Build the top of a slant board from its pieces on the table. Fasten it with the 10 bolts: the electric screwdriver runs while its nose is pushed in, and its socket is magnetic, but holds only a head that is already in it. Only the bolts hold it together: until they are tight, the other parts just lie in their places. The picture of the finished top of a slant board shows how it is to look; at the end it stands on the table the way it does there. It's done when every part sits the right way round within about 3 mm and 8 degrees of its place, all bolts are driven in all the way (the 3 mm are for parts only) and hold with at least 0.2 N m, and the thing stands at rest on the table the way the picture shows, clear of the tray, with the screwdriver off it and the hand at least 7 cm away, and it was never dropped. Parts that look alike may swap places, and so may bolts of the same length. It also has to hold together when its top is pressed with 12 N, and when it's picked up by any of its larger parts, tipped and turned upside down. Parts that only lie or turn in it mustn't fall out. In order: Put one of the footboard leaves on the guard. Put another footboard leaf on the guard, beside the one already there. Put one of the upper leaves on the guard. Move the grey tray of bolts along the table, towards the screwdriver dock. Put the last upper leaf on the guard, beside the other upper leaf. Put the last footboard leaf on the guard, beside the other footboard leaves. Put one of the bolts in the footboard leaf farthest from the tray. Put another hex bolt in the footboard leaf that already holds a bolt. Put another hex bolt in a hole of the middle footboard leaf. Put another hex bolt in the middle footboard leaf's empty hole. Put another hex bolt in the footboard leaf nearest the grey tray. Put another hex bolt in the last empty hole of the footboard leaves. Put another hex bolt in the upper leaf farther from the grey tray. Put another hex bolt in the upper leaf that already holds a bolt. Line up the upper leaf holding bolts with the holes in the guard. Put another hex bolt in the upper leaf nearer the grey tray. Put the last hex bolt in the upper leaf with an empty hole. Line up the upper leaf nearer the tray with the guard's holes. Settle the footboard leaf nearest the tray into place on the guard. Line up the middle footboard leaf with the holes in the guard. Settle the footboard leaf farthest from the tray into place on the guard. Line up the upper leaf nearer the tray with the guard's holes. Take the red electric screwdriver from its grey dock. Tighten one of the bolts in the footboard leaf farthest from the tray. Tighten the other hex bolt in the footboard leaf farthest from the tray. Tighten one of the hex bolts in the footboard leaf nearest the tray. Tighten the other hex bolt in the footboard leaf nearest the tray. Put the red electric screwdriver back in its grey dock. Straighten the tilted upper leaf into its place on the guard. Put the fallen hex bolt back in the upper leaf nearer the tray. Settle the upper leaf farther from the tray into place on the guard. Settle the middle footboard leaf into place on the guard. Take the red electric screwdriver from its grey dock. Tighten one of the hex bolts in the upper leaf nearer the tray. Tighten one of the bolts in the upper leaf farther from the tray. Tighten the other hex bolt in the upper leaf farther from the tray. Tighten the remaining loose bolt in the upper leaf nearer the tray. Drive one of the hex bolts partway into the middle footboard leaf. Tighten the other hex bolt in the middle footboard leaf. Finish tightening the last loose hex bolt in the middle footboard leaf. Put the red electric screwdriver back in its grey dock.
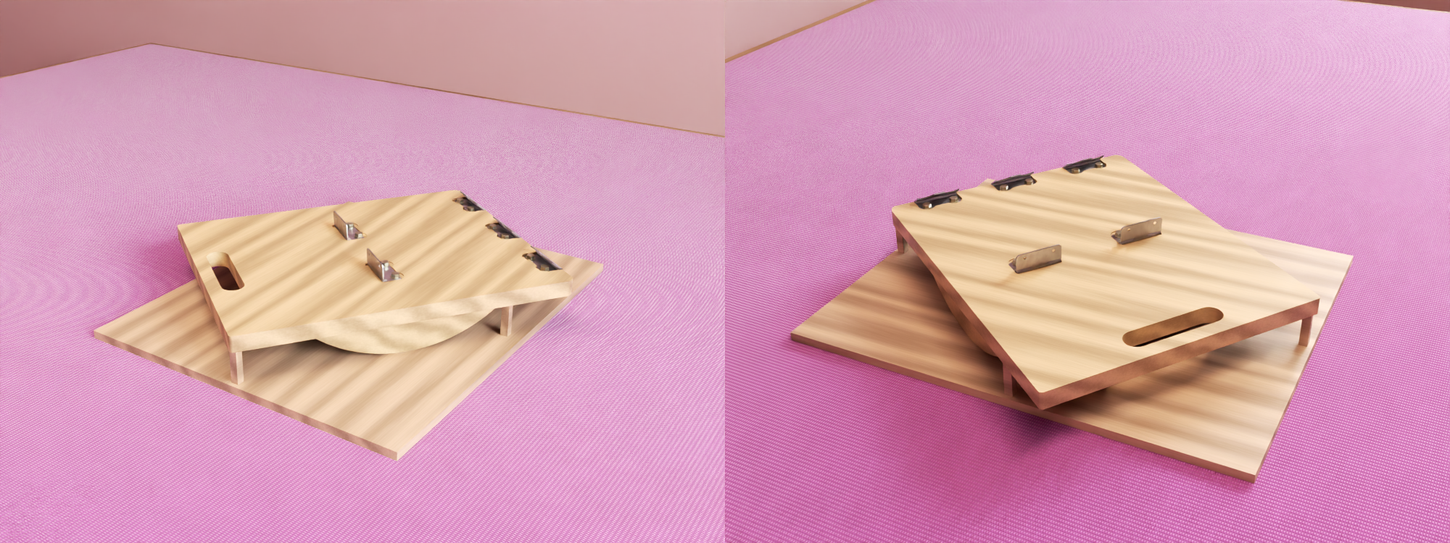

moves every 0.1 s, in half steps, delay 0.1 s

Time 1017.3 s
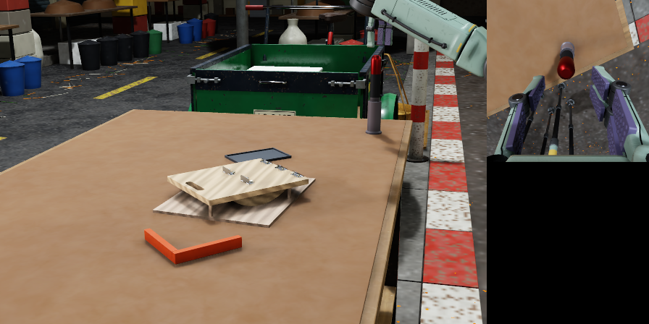C516 R593552736500600500569501573060e573516652

hold
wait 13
R500502500
R500516500
R497534500
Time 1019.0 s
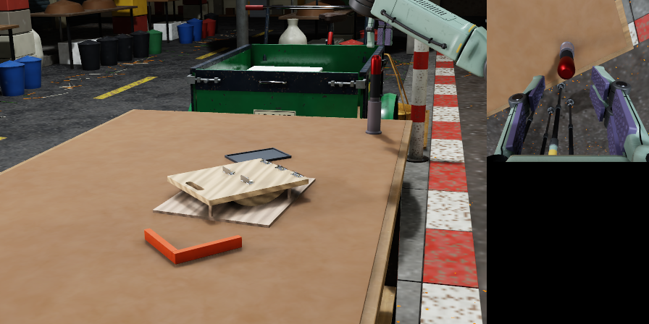C516 R593553736500600500569500573060e573516652

R497552500
R500560500
R501564499
R500564500
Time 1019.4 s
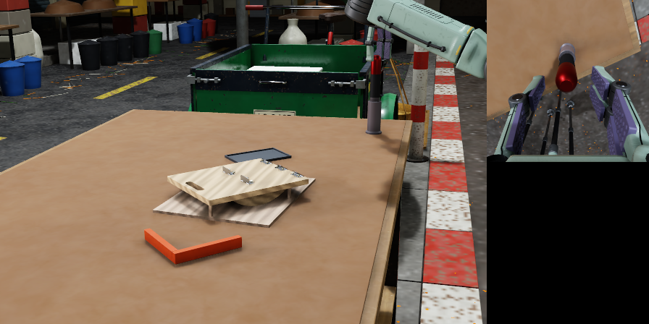C516 R593564736500600500569500573060e570520651

R500564500
R500562500
R499554499
R499542499
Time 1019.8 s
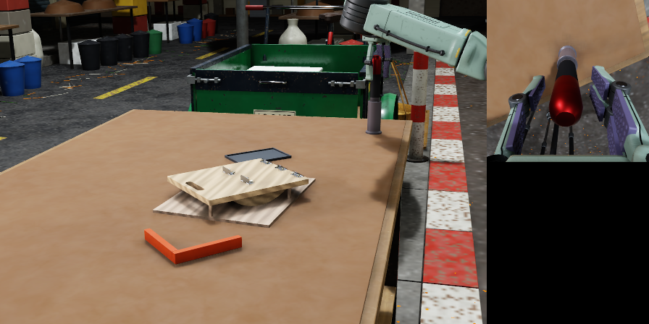C516 R593577736500600500569500573060e567526650

R499526499
hold
hold
R500498500500500500460
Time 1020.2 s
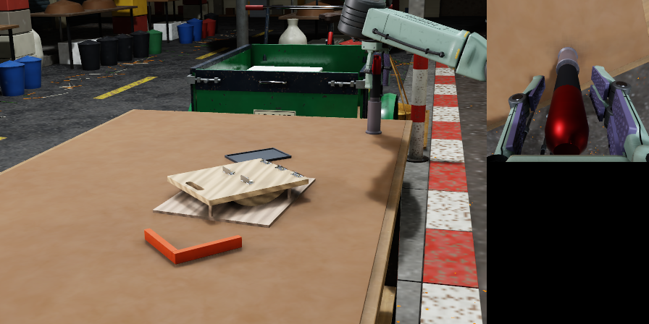C516 R592582736500600500569500573060e566529650

R500500500500500500460
R500500500500500500460
R500500500500500500462
hold
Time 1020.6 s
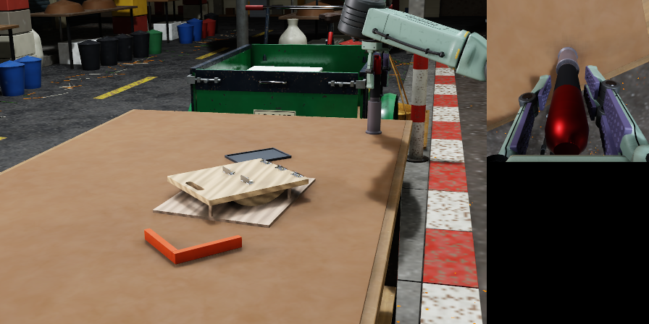C516 R592582736500600500569500573039e566529650

hold
hold
hold
hold
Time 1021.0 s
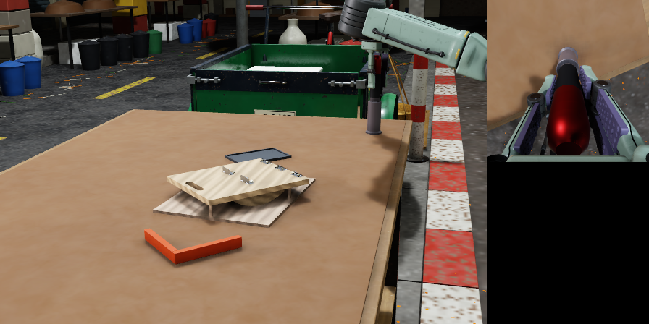C516 R592582736500600500569500573030e566529650

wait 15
R500486500
R500464500
R499440499
R497426497
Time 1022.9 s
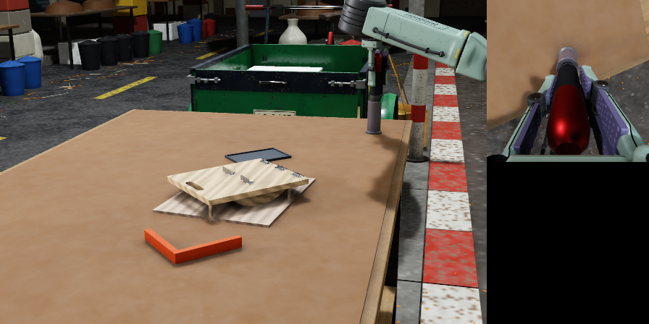C516 R592579736500600500569500573030e566527650

R497422500e514472503
R499420501
R490426487
R474442461
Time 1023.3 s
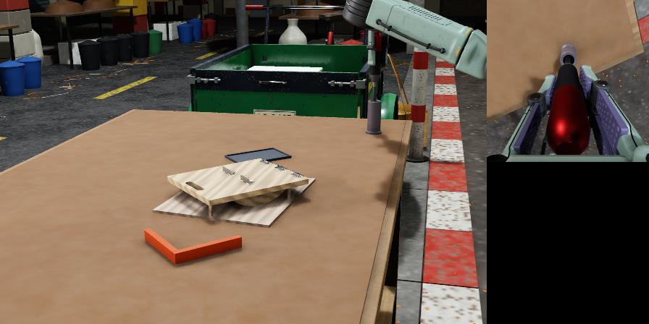C516 R592563736500600500569500573030e569521650

R453464437500494500500
R440484424500488500500
R437498419500484500500
R437502416499482499500
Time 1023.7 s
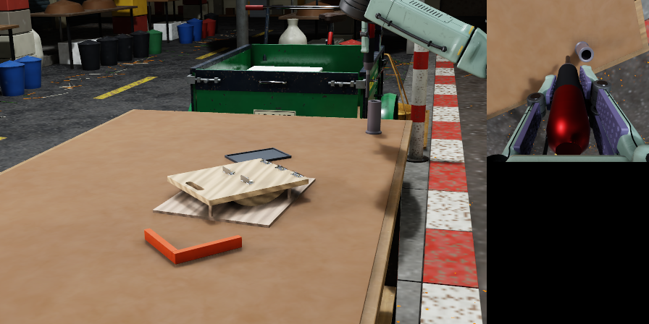C516 R583555725500600500566500575030e565517639

R437504419499482499500
R435504419497482500500
R435502419499482501500
R435502416500482500500e483512416
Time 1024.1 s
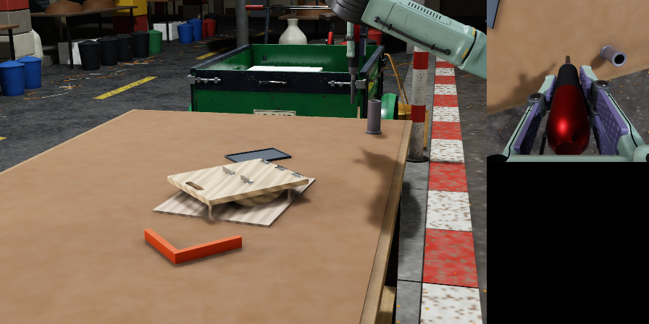C516 R570556708500600500556500583030e558517621

R439500417499482499500
R437498416499482499500
R439494417499482501500
R439496414499482501500
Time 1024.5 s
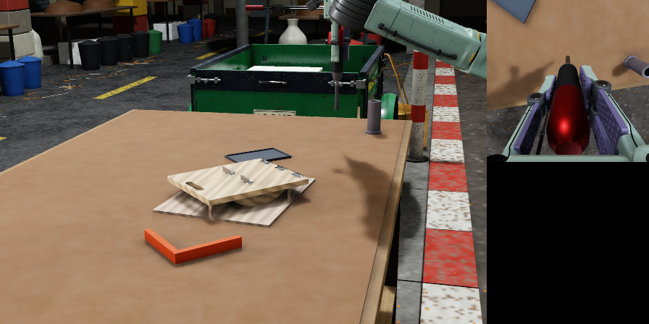C516 R557556690500600500544500590030e555519603

R440500419500484500500
R437502421500484500500
R437500421499482499500
R437500416497482500500
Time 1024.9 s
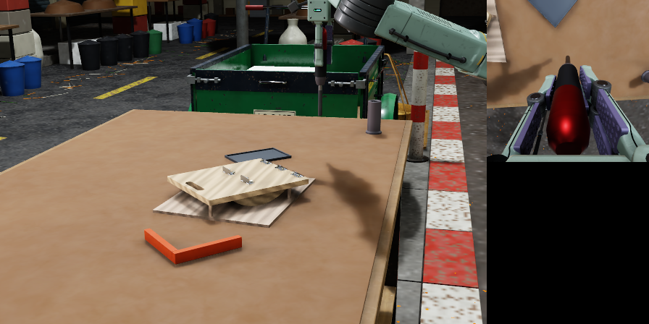C516 R544556673500600501533499594030e556520587

R439498414499482501500
R439496417500482500500e512514446
R435496416500482500500
R436500417500484500500
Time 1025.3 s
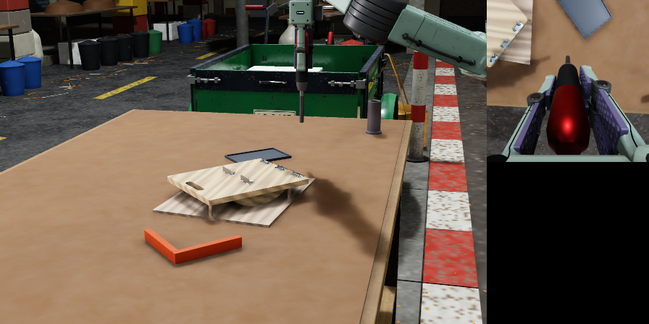C516 R530556655500600500520500598030e559522574

R435500416499482501500
R435500419499482501500e524480465
R439502423499484501500
R440506421499484501500
